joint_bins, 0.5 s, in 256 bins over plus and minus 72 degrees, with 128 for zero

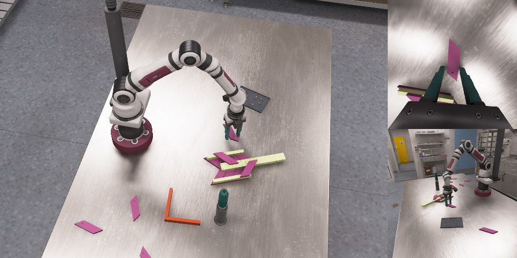R joints -11 46 101 -10 38 62, 407 82 14, 0 0 -100, 87 50 0, 39. Camera 445 -1022 1514, -11 59 -80, 98 19 1

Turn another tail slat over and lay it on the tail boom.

123 127 131 128 126 134 123
